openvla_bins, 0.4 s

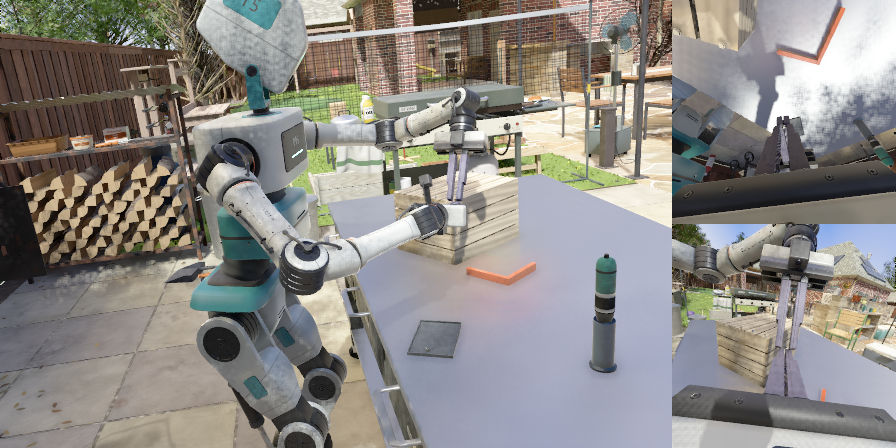R 301 -43 1427, 45 -16 88, 89 4 -45, 2. L 301 -71 1425, -15 97 -19, 89 4 -46, 12. Base. Camera 1380, -11 -95 -29

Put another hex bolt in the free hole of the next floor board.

128 128 128 128 128 128 0 128 128 128 128 128 128 0 128 128 128
